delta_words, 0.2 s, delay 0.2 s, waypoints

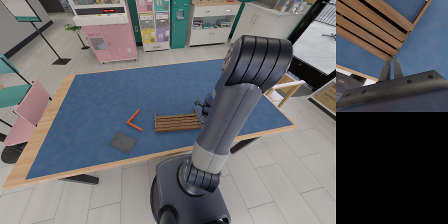R 226 640 379, 1 100 0, 58 0 81, 11. Base. Camera 687, 0 80 60, 100 0 0

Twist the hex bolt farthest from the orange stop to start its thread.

R down 7 away 1 tipright 1 B500500500
